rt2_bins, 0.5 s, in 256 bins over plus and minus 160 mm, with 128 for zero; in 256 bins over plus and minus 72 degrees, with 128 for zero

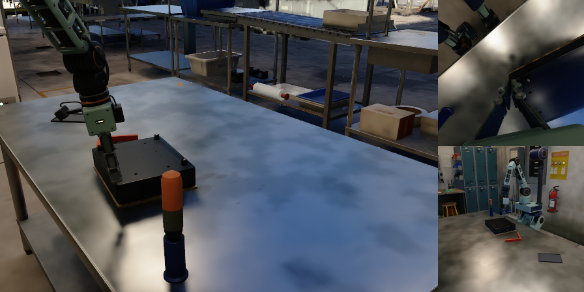R 408 88 93, 12 -3 -99, 35 94 2, 4. Base. Camera 83 -780 532, 54 75 -38, 81 -59 -1

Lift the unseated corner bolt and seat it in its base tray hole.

0 128 128 128 128 128 128 255 128 128 128
